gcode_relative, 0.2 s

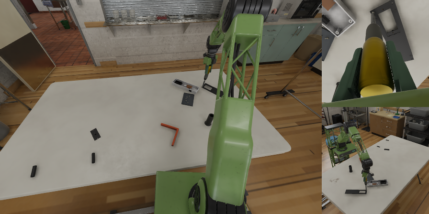R 950 -176 169, -11 -8 -99, 58 -82 0, 34. Base. Head 2 48. Camera 19 197 747, 67 2 -74, 3 -100 0

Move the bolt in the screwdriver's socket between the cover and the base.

G91 G1 X-0.3 Y0.7 Z-1.1 A0.4 B0.1 C-8.4 S0.0
